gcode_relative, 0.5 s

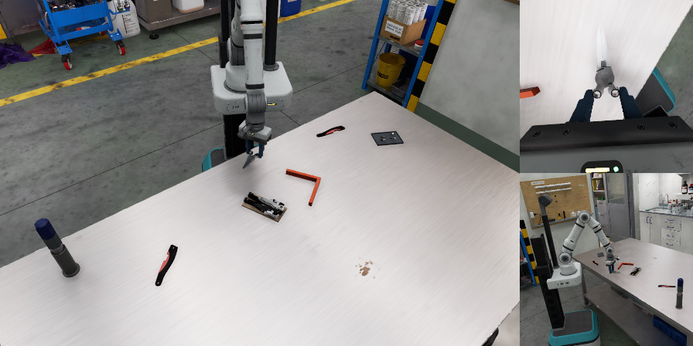R 466 -3 50, 0 0 -100, -57 -82 0, 41. Base. Camera 1509 -167 979, -70 13 -70, 16 99 2

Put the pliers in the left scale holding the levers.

G91 G1 X60.6 Y-17.2 Z16.8 A-0.5 B-0.5 C28.0 S30.8
